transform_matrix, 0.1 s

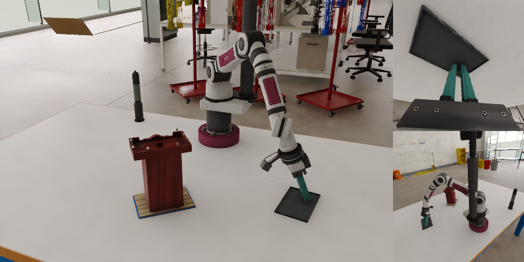R 307 392 17, -15 34 -93, -91 -42 0, 10. Camera 1274 463 649, -83 -37 -41, -40 92 -2
matrix: 0.395 -0.906 -0.155 0.307 -0.839 -0.424 0.340 0.392 -0.374 -0.004 -0.928 0.017; gripper: 0.010

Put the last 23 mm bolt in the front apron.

matrix: 0.392 -0.906 -0.162 0.307 -0.841 -0.424 0.336 0.392 -0.373 0.004 -0.928 0.015; gripper: 0.000
